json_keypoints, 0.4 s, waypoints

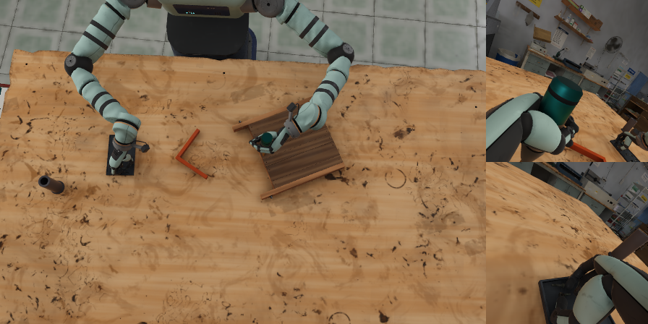R 703 -245 1, 15 15 -98, 69 -72 0, 7, tips 15 26 91, 15 53 91, 5 37 63. L 632 195 169, -10 -96 -27, -99 9 3, 0, tips 14 -44 99, 19 -44 104, 4 -34 99. Base. Camera 1035 175 1466, -25 -1 -97, -5 100 1
{"right": {"points": [685.0, -262.0, 118.3, 693.9, -235.0, 1.0, 712.2, -254.2, 0.9], "thumb": [14.8, 25.8, 90.8], "index": [14.9, 53.3, 91.5], "middle": [5.5, 36.7, 62.5]}, "left": {"points": [644.2, 309.5, 201.2, 622.3, 195.5, 169.0, 642.2, 193.6, 168.3], "thumb": [14.3, -43.5, 98.7], "index": [19.3, -44.3, 103.8], "middle": [4.1, -33.8, 99.2]}, "base": [0.0, 0.0, 0.000]}

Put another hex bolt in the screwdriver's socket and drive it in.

{"right": {"points": [684.9, -262.1, 118.1, 695.9, -237.2, 0.8, 710.0, -252.0, 0.8], "thumb": [14.8, 30.9, 90.7], "index": [15.9, 48.3, 91.5], "middle": [4.7, 36.3, 62.4]}, "left": {"points": [645.5, 309.4, 196.2, 623.3, 195.1, 165.2, 643.2, 193.3, 164.4], "thumb": [26.0, -59.6, 88.6], "index": [15.9, -27.6, 94.8], "middle": [4.1, -33.2, 98.8]}}
